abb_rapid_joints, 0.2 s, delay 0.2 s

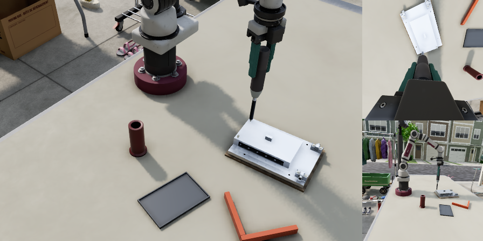R joints 3 12 108 -19 69 -2, 352 -22 217, 1 0 -100, -34 -94 0, 33. Camera 716 -785 821, -45 57 -69, 77 63 1
MoveAbsJ [3.4,12.4,108.2,-19.4,69.2,-2.4], vmax, fine, tool0;
g_MoveTo 32.8;

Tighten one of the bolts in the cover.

MoveAbsJ [3.6,12.5,108.8,-18.9,68.1,-2.3], vmax, fine, tool0;
g_MoveTo 0.0;
